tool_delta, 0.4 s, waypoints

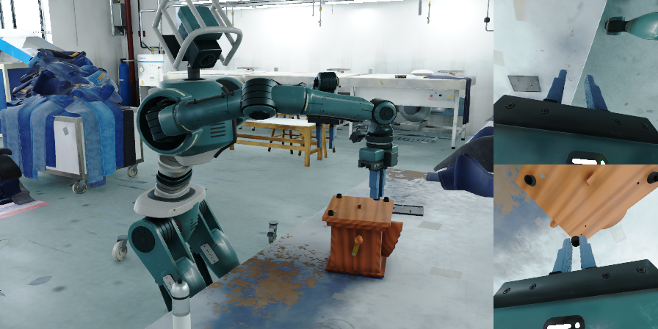R 325 389 1261, 0 100 0, 72 0 69, 14. L 258 351 1693, 0 100 0, -87 0 50, 32. Base. Camera 623, 0 24 97, 100 2 0

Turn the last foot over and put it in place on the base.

R483511520500499507498 L500500500 B500500500
